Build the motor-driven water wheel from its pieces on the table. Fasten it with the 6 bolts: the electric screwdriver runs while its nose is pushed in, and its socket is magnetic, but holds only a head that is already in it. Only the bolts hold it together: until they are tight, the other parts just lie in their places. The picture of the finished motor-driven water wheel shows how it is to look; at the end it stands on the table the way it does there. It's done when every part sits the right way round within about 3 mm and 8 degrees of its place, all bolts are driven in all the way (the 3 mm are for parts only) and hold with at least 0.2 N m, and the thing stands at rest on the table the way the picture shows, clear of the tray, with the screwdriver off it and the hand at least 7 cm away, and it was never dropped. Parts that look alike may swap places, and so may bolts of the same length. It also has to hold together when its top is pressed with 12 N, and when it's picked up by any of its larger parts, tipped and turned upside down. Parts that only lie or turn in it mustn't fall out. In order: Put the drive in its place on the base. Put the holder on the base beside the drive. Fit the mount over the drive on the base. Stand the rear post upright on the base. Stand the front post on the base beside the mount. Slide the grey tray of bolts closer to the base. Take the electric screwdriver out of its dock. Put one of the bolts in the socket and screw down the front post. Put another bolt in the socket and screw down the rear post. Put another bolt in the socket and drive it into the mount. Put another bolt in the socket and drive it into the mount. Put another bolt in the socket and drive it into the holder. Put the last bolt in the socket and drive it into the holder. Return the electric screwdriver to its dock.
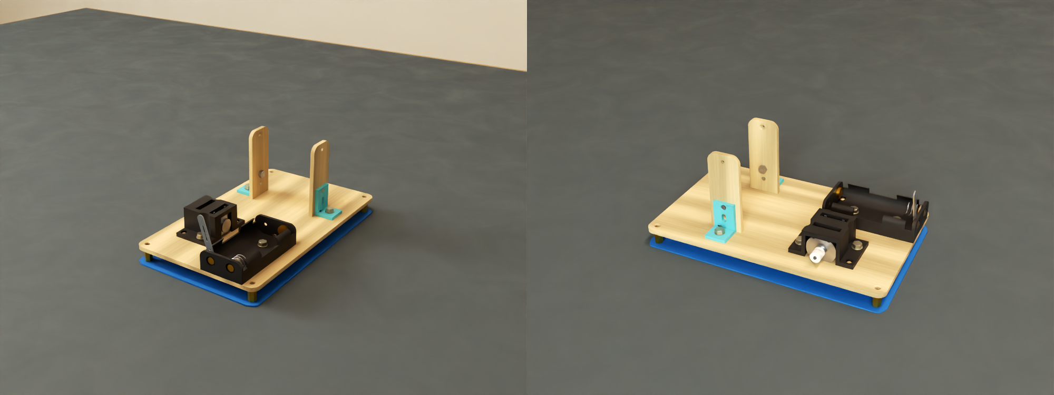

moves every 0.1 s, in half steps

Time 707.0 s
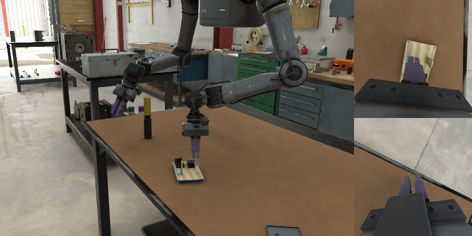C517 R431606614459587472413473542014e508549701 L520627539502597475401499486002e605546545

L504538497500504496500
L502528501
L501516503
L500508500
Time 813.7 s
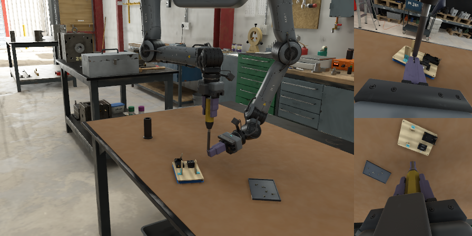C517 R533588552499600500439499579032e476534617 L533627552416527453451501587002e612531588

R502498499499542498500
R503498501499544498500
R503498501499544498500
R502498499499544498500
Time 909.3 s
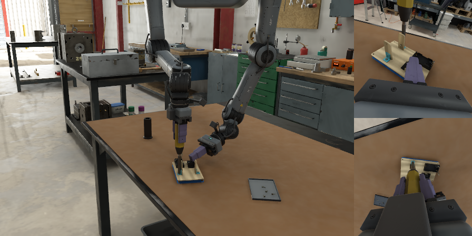C517 R504608537500600501456499590032e481534621 L516634557424535446442501582000e589534594

hold
hold
hold
hold
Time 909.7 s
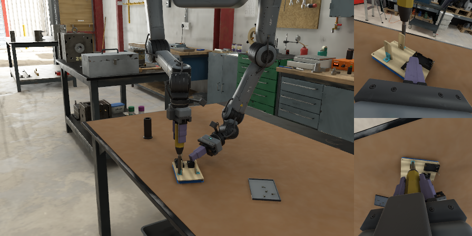C517 R504608537500600501457499590032e481534621 L516634557424535446442501582000e589534594

hold
hold
hold
hold
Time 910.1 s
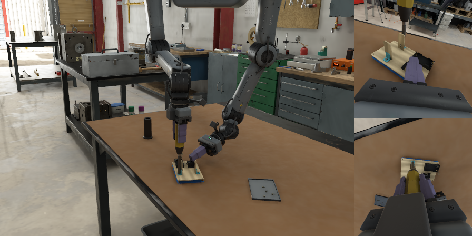C517 R504608537500600501457499590032e481534621 L516634557424535446442501582000e589534594

hold
hold
hold
hold
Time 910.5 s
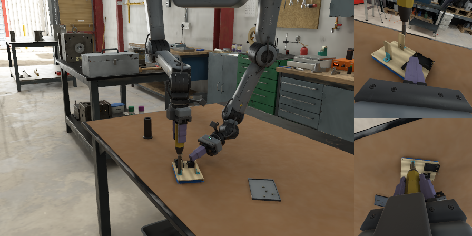C517 R504608537500600501457499590032e481534621 L516634557424535446442501582000e589534594

hold
hold
hold
hold
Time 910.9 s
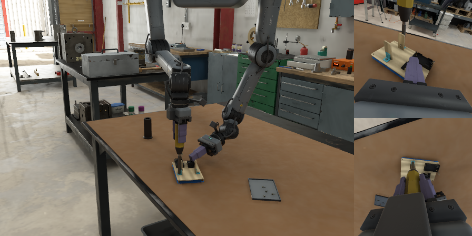C517 R504608537500600501457499590032e481534621 L516634557424535446442501582000e589534594

hold
hold
hold
hold
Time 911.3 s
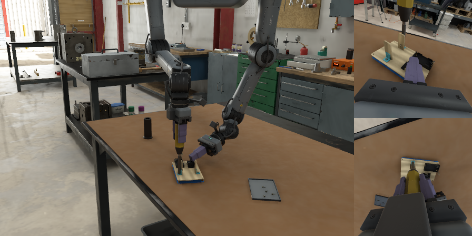C517 R504608537500600501457499590032e481534621 L516634557424535446442501582000e589534594

hold
hold
hold
hold
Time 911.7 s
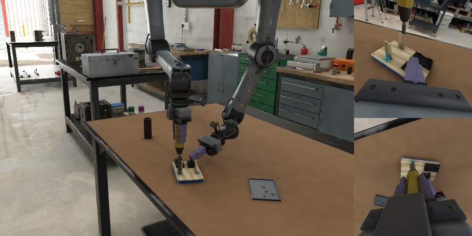C517 R504608537500600501457499590032e481534621 L516634557424535446442501582000e589534594

hold
hold
hold
hold
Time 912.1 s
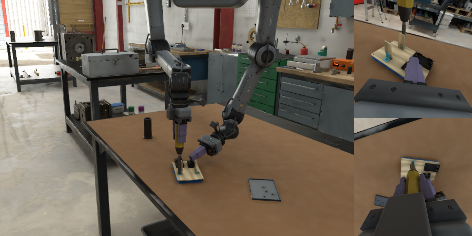C517 R504608537500600501457499590032e481534621 L516634557424535446442501582000e589534594

hold
hold
hold
hold
